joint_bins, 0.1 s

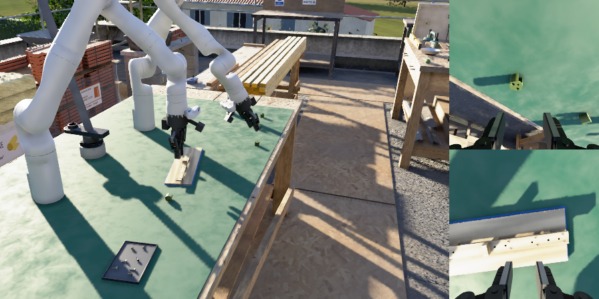R joints 60 36 31 104 -24 47 -11, 408 -50 101, 1 0 -100, 10 -99 1, 26. L joints 34 40 25 104 23 27 95, 590 300 97, 32 36 -88, -75 66 0, 42. Camera 958 -1223 702, -28 86 -42, 95 31 1

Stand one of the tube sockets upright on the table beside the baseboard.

122 124 131 134 128 127 128 78 141 136 140 133 134 116 117 126
